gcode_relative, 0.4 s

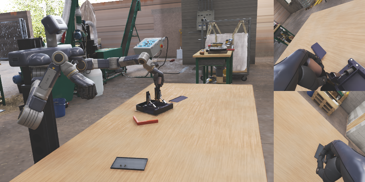R 382 -320 256, 0 1 -100, 100 0 0, 0, tips 16 44 106, 20 50 107, 6 44 69, -10 41 61, -21 40 55. L 607 396 167, -1 -1 -100, -64 -77 1, 21, tips 17 -27 125, 23 -61 125, 6 -65 127, -10 -43 56, -22 -42 51. Base. Camera 914 -1441 580, -24 94 -23, 97 23 -6

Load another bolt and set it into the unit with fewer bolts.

T1 M100 (thumb) 0.2 0.8 -0.6
T1 M100 (index) -0.1 -0.5 -0.7
T1 M100 (middle) 0.3 -0.1 2.2
T1 M100 (ring) 0.0 -0.1 3.2
T1 M100 (little) 0.0 0.4 2.1
T2 G91 G1 X3.3 Y0.4 Z1.2 A0.0 B0.0 C0.0 S6.3
